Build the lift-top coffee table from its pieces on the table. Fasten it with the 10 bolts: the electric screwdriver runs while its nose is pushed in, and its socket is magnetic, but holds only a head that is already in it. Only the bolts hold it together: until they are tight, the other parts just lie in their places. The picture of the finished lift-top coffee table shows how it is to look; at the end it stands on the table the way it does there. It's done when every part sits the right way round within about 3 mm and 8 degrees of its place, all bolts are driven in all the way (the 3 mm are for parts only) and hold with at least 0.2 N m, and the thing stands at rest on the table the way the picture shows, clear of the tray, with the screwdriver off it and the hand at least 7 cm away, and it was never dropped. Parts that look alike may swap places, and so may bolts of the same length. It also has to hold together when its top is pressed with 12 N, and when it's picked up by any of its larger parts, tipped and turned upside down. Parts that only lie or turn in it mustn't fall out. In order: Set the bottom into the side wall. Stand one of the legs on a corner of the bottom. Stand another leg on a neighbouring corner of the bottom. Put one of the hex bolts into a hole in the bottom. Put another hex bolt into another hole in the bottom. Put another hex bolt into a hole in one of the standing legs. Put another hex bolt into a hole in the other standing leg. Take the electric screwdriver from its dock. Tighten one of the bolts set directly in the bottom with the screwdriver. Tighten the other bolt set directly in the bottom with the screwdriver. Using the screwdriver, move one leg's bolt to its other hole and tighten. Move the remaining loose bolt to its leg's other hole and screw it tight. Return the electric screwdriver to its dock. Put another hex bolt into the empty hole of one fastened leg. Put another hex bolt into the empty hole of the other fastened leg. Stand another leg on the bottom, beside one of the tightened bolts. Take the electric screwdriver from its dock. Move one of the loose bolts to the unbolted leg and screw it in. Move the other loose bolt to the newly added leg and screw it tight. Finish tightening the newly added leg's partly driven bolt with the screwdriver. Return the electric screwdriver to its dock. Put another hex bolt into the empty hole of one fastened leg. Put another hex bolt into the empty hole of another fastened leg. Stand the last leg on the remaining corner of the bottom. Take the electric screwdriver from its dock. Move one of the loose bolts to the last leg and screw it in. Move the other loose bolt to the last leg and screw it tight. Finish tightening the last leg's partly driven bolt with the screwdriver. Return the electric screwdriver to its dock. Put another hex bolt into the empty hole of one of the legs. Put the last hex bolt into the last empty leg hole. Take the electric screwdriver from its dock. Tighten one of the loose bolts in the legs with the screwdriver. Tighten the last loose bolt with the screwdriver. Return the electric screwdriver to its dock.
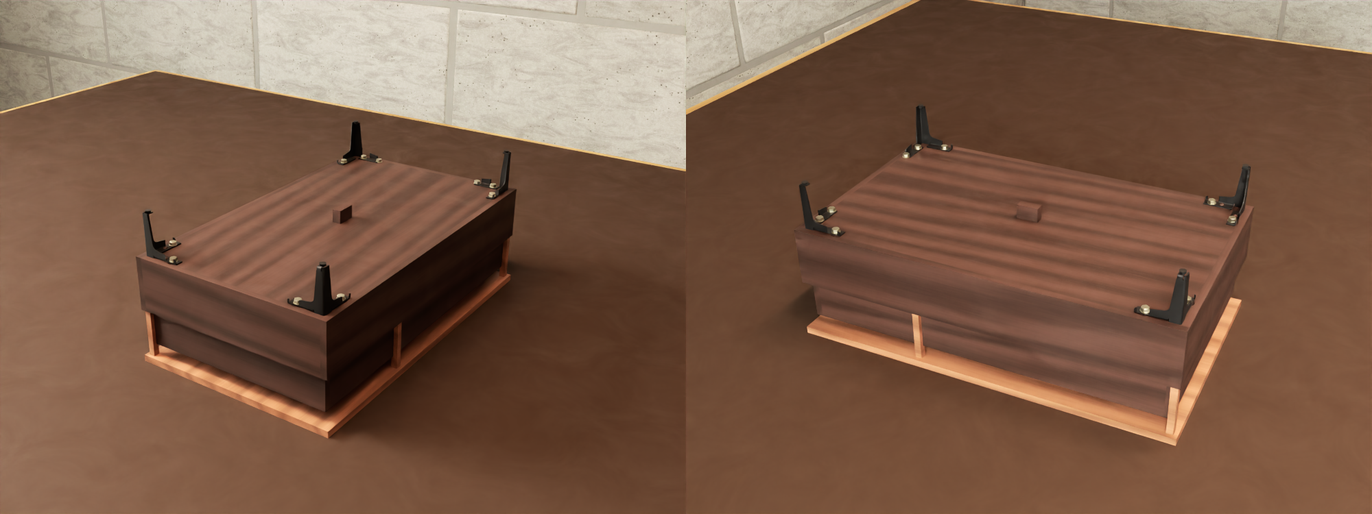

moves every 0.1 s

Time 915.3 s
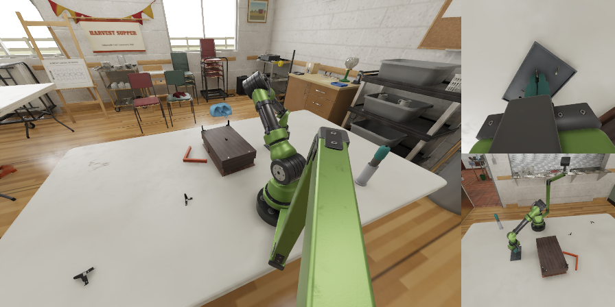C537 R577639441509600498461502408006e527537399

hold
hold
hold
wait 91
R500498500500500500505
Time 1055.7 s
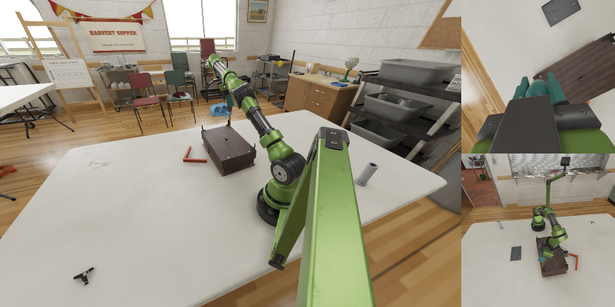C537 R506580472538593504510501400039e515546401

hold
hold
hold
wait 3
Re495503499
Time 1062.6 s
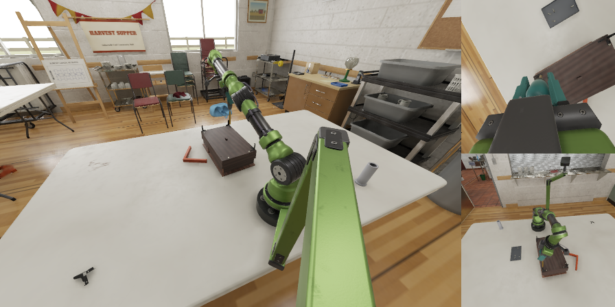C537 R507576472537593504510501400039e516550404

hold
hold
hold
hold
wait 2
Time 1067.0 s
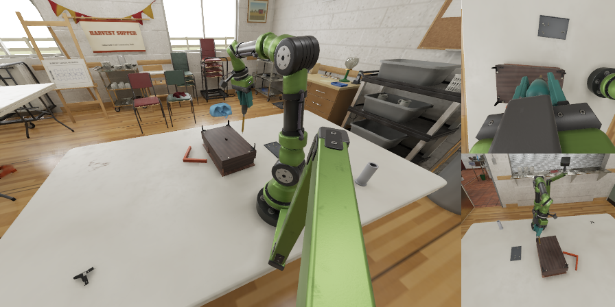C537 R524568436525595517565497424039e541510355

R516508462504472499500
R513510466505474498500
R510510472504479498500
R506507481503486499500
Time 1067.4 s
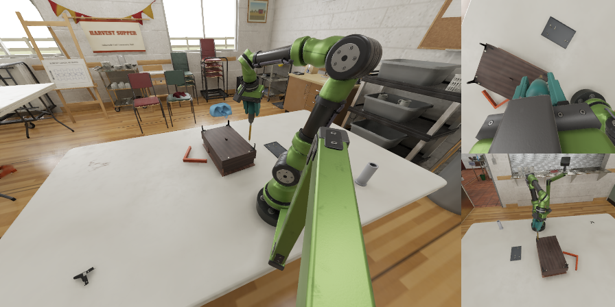C537 R530572420516593533590500456039e564510340

R503503491
R501500497500499500500
R500499500
hold
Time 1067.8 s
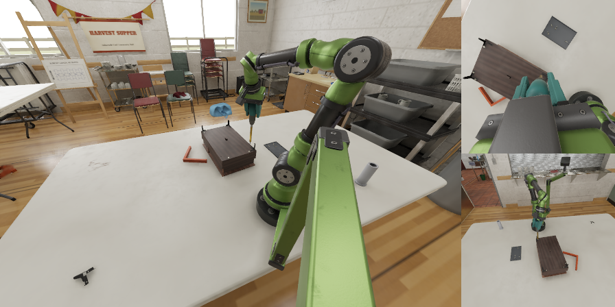C537 R530573419515593534591500459039e567511337

hold
hold
hold
hold
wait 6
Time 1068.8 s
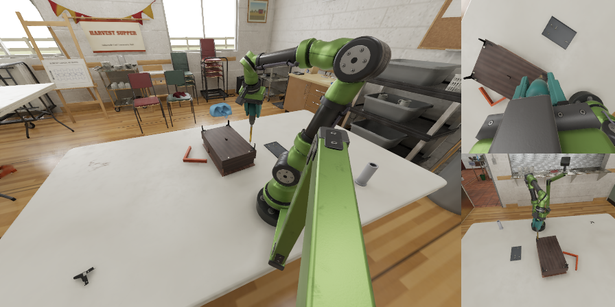C537 R530573419516593534591500459039e567511338

hold
hold
hold
hold
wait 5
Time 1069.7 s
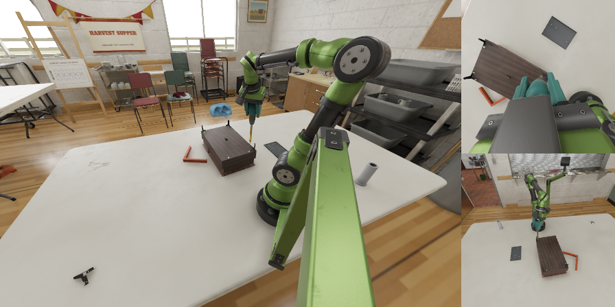C537 R530573419516593534591500459039e567511338

hold
hold
hold
hold
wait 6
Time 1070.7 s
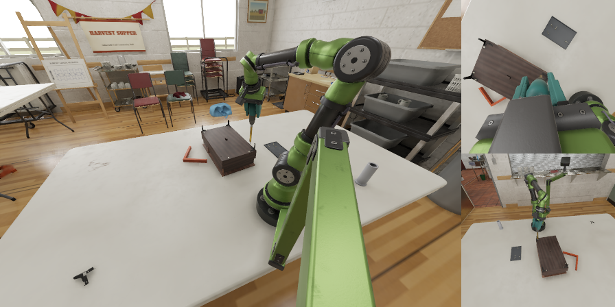C537 R530573419516593534591500459039e567511338

hold
hold
hold
hold
hold
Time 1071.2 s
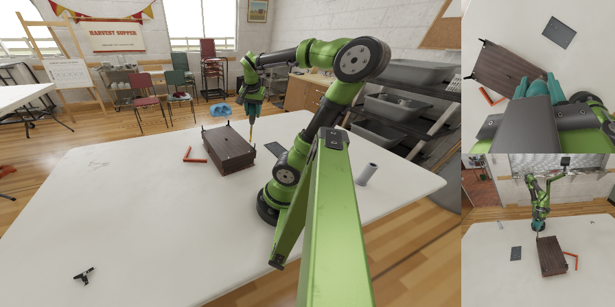C537 R530573419516593534591500459039e567511338

hold
hold
hold
hold
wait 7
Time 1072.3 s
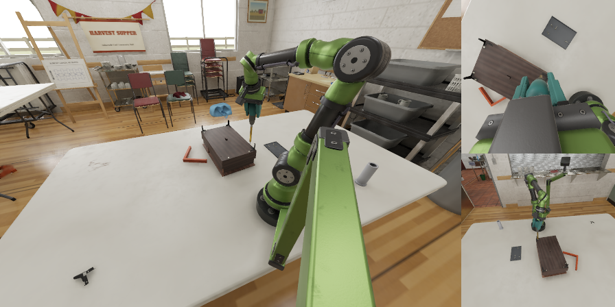C537 R530573419516593534591500459039e567511338

hold
hold
hold
hold
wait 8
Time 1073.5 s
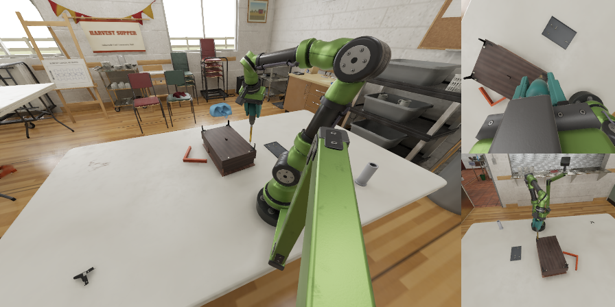C537 R530573419516593534591500459039e567511338

R500500500
R503504499
R506508498
R505510499
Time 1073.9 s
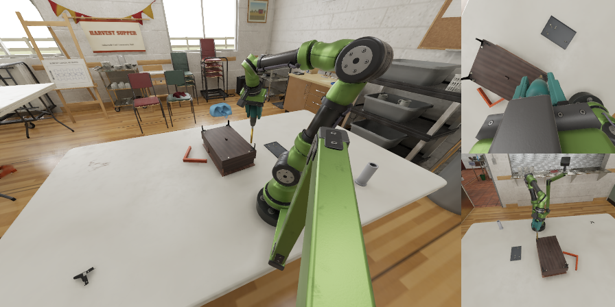C537 R532575419516593534591500458039e568511337

R503509499
R501505499
hold
hold
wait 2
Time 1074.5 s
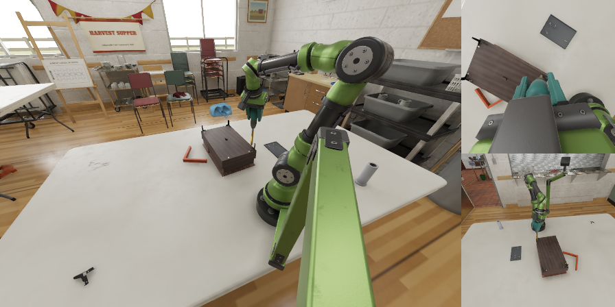C537 R532577418516593534591500459039e568511337

hold
hold
hold
hold
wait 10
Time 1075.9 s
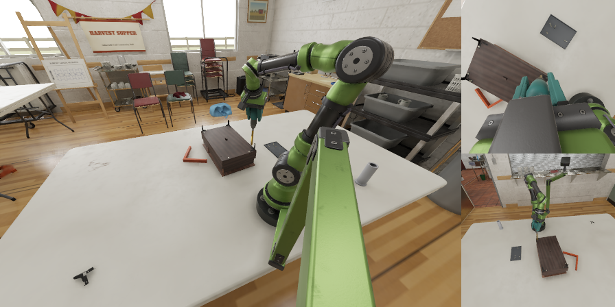C537 R532577418516593534591500459039e568511337

hold
hold
hold
hold
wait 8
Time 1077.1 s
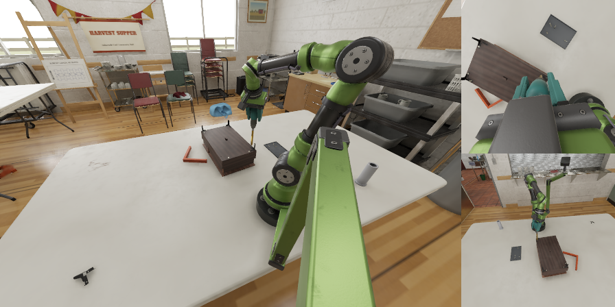C537 R532577418516593534591500459039e568511337

hold
hold
hold
hold
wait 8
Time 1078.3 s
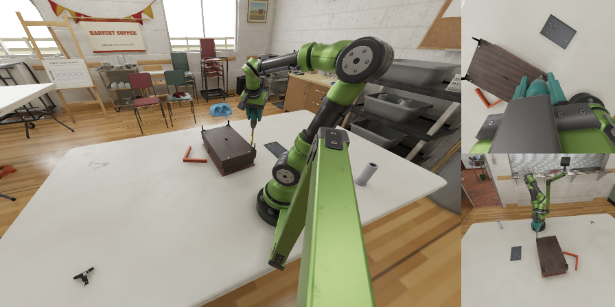C537 R532577418516593534591500459039e568511337

hold
hold
hold
hold
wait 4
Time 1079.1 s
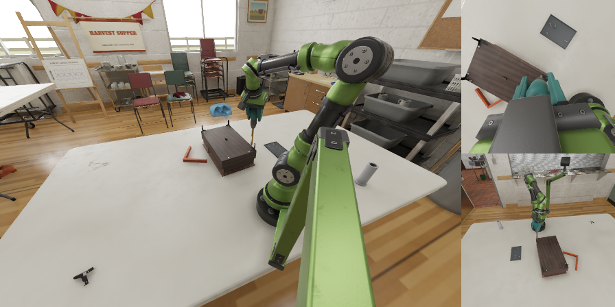C537 R532577418516593534591500459039e568511337

hold
hold
hold
hold
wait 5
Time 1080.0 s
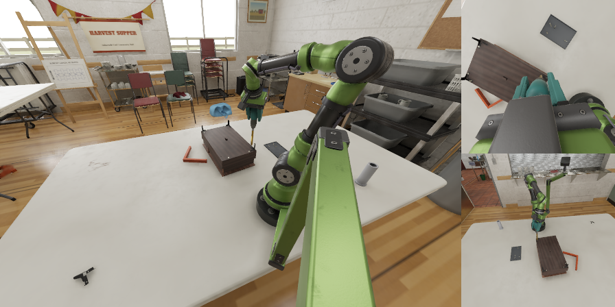C537 R532577418516593534591500459039e568511337

hold
R500500500
hold
hold
R500500500
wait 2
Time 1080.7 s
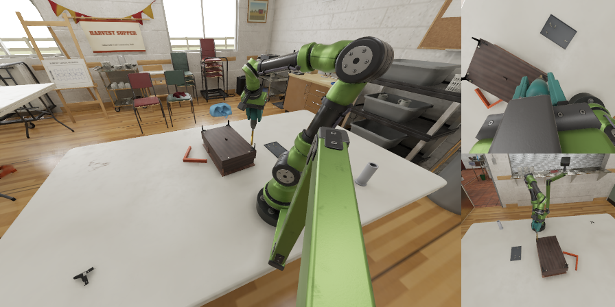C537 R532578418516593534591500459039e568511337

hold
hold
Re495499496
hold
hold
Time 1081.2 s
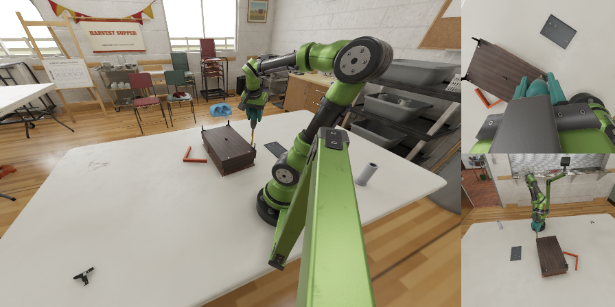C537 R532578418516593534591500458039e566511336

hold
hold
hold
hold
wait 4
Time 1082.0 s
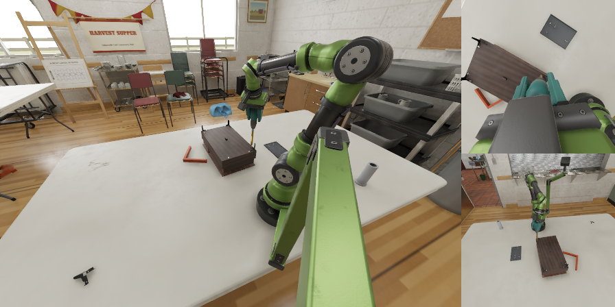C537 R532578418515593534591500459039e566511336

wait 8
R500499499
hold
hold
hold
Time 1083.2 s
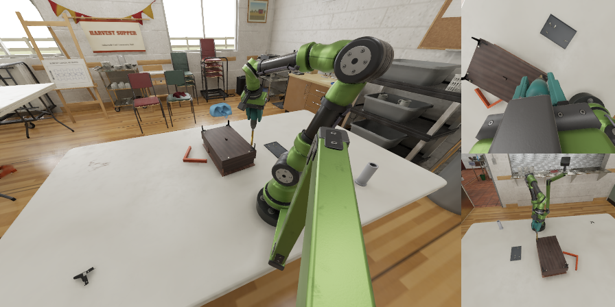C537 R532578418516593534591500459039e567511336

hold
hold
hold
hold
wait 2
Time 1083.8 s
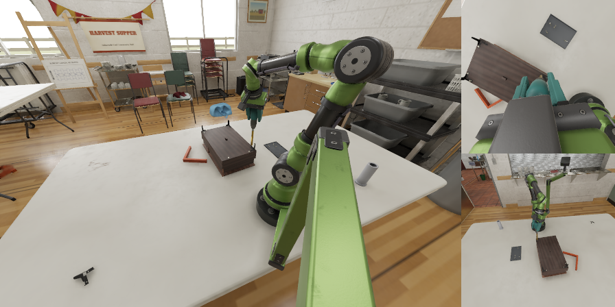C537 R532578418516593534591500459039e567511336

hold
hold
hold
hold
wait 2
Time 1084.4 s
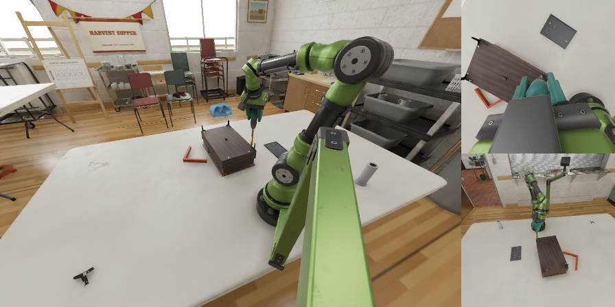C537 R532578418516593534591500459039e567511336

hold
hold
hold
hold
hold
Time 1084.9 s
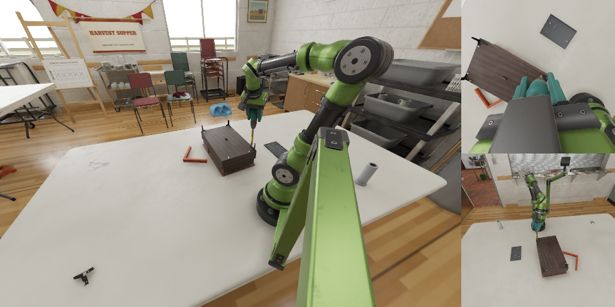C537 R532578418516593534591500459039e567511336

hold
hold
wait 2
R500500500
R500501500
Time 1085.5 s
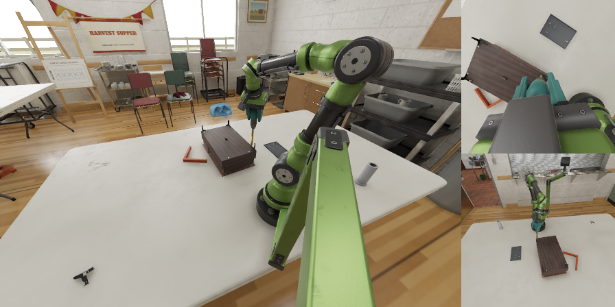C537 R532578418515593534591500459039e567511336

R500502500
R500502500
R500502500
hold
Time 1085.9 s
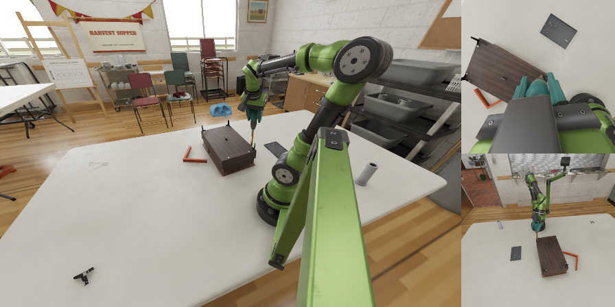C537 R532579418515593534591500459039e566511336

R500501499
hold
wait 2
R500500500
hold
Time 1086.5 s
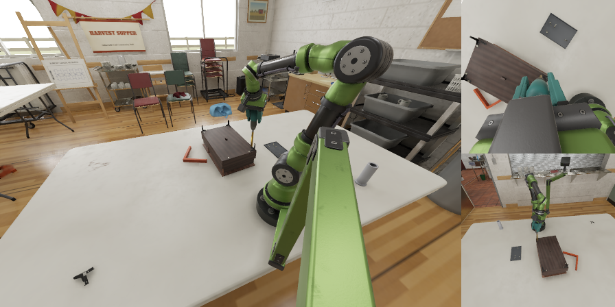C537 R532579418515593534591500459039e566511336

R500501500
hold
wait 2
R500500500
hold
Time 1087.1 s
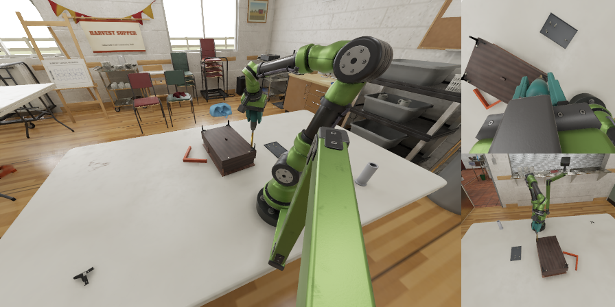C537 R532580418516593534591500459039e566511336

R500501500
hold
hold
hold
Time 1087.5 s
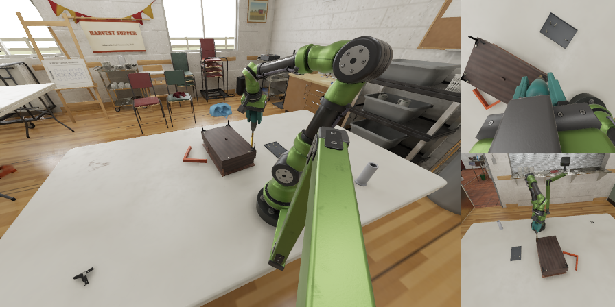C537 R532580418516593534591500458039e566511336

hold
hold
Re488499493
hold
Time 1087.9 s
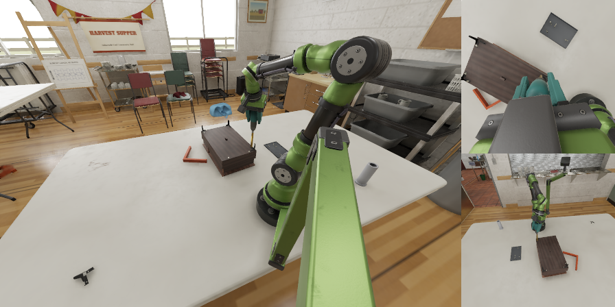C537 R532580418515593534591500459039e564511335

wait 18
R500500500
R500501500
hold
R500502500
hold
R500501500
hold
hold
hold
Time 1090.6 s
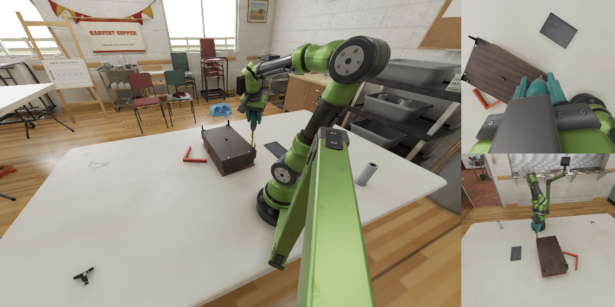C537 R532580418516593534591500459039e563510334

hold
hold
hold
hold
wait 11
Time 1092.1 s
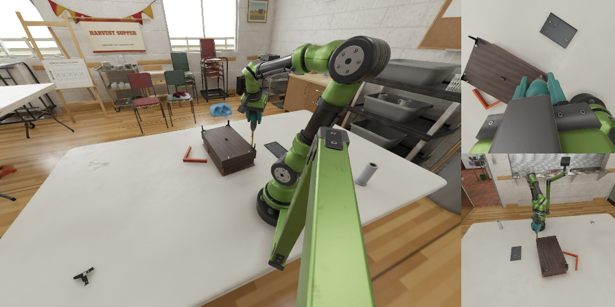C537 R532580418516593534591500459039e563510334

hold
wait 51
R500503500
R500504500
R500505500
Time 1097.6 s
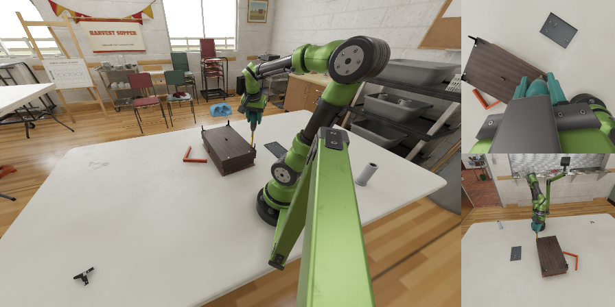C537 R532581418516593534591500459039e563510335

R500505500
R500505500
hold
hold
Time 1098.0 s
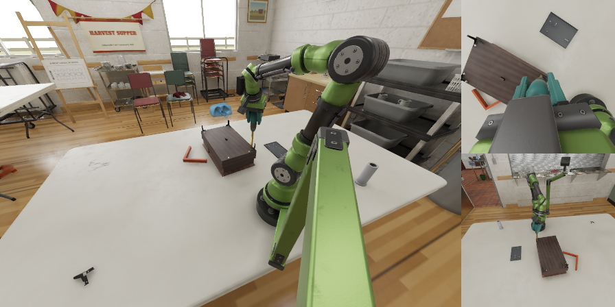C537 R532581418516593534591500459039e563510335

hold
hold
hold
hold
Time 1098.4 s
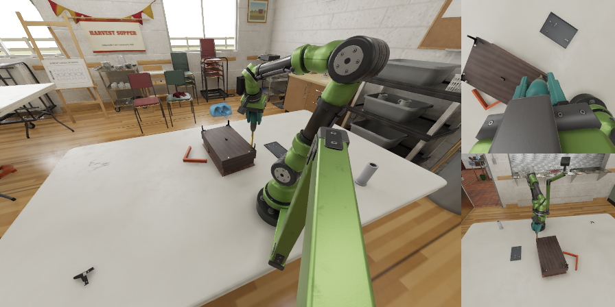C537 R532581418516593534591500459039e563510335

hold
hold
hold
hold
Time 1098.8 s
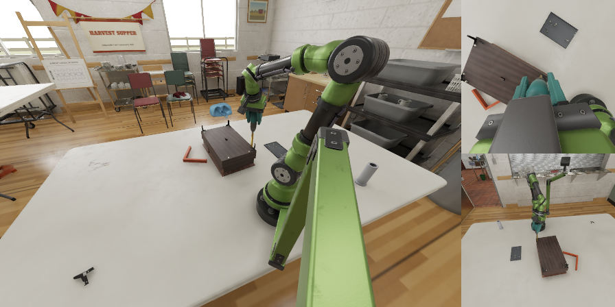C537 R532581418516593534591500459039e563510335

hold
hold
R500502500
R500500500
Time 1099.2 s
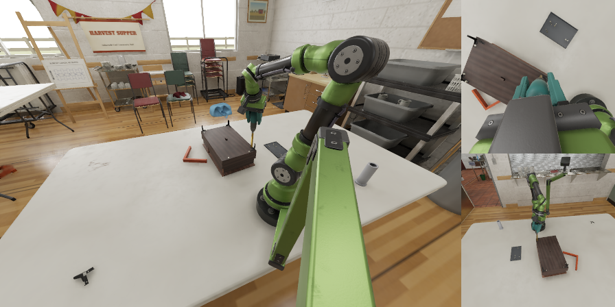C537 R532581418516593534591500459039e563510335

R500499500
R500498500
R500498500
R500496500
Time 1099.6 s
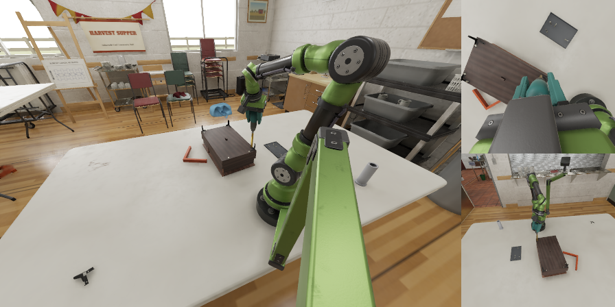C537 R532581418516593534591500459039e563510335

R500495500
R500495500
R500496500
R500497500
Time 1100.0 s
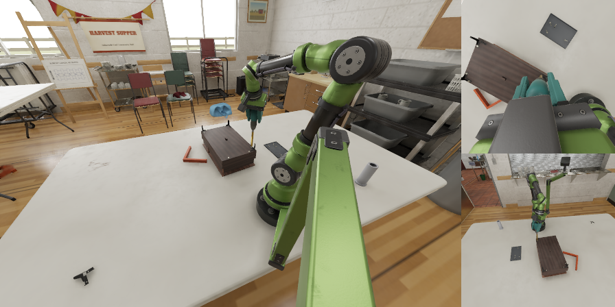C537 R532579418515593534591500459039e563511334

R500497500
hold
hold
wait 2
Re491499495
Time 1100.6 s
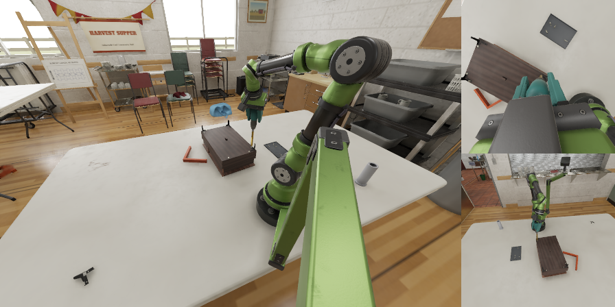C537 R532578418515593534591500459039e564511334

hold
hold
hold
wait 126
R500498499
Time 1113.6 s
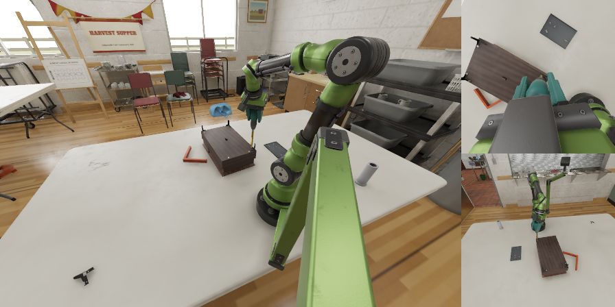C537 R532578418516593534591500459039e561510333

R500488499
R498478500500500499500
R490474507502499496500
R480475515504497492500
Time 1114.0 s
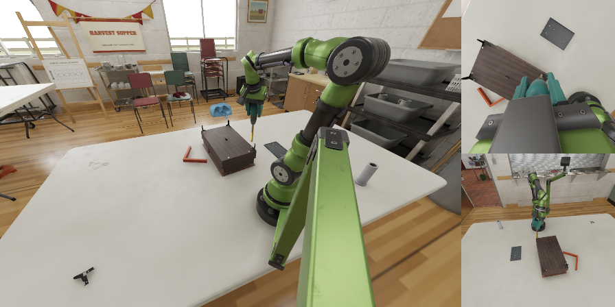C537 R531572418517592534591499459039e561510333

R470478521505496489500
R464482524505496489500
R458487525505495490500
R455491524505495491500
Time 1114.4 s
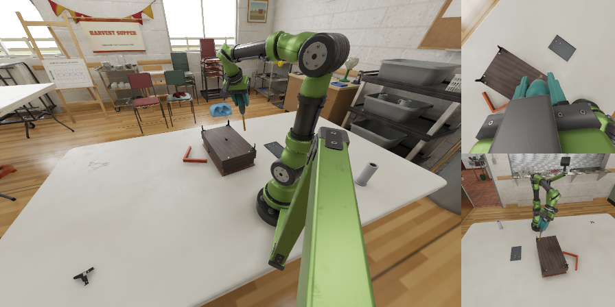C537 R515563429529586542592486464039e549509346

R453496521504495494500
R453500519503496496500
R453503518502496499500
R453506519501497501500
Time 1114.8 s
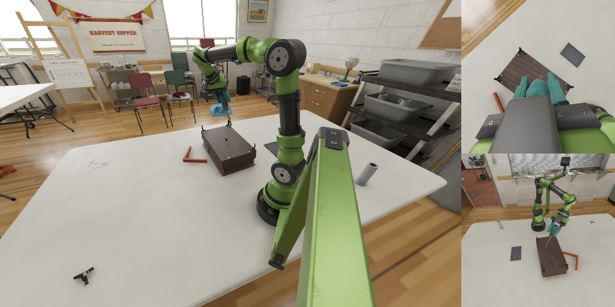C537 R498563437533582547593481468039e535512359

R454510520499499504500
R455513521498501507500
R460515523496503511500
R468517525494506513500
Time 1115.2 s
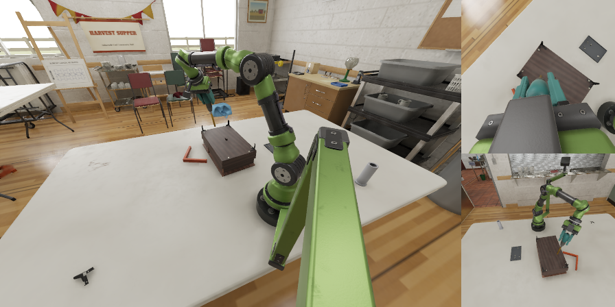C537 R476568447525586544594489468039e521520371

R479516524493508513500
R488512520493508511500
R496506511496505507500
R500501504
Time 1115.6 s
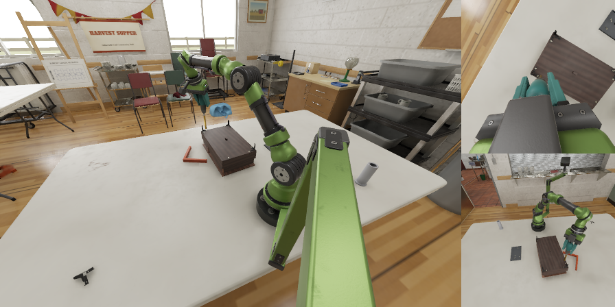C537 R470574455516593534591499459039e516528381

R500499500
hold
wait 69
R499501501
R495505502
